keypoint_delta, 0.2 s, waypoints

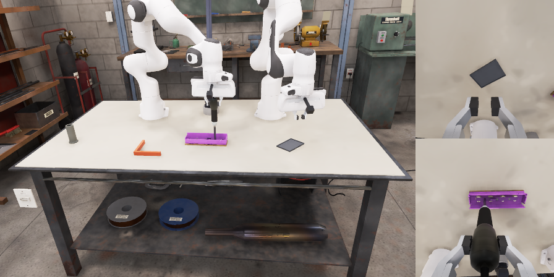R 4 461 1345, -1 100 -3, -98 -1 19, 35. L 379 504 1233, 0 100 1, -100 0 -10, 18. Camera 674, -2 43 90, 100 5 0

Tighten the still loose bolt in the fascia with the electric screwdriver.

R499508501466500507534501494 L500500500
